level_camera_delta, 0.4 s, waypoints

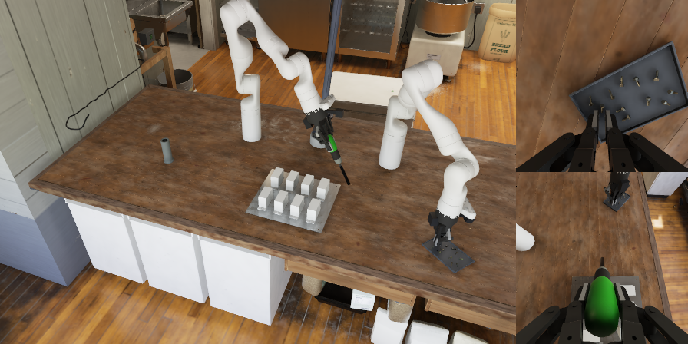R 237 908 1299, 42 87 -26, -40 -8 -91, 34. L 607 1158 1049, 0 100 0, 2 0 -100, 8. Camera 1190, -2 62 78, 100 3 0

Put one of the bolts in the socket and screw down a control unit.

R500499500500500500490 L500507500500500500501
